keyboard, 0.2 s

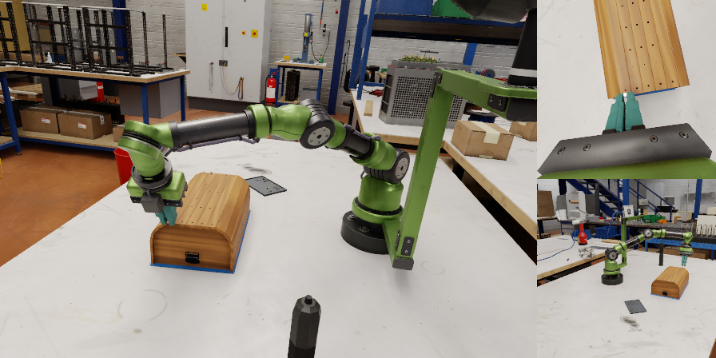R -184 358 652, 4 88 47, 100 0 -7, 6. Camera 493, 2 37 93, 100 -7 0

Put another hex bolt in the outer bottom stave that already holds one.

> f2 w5 x6
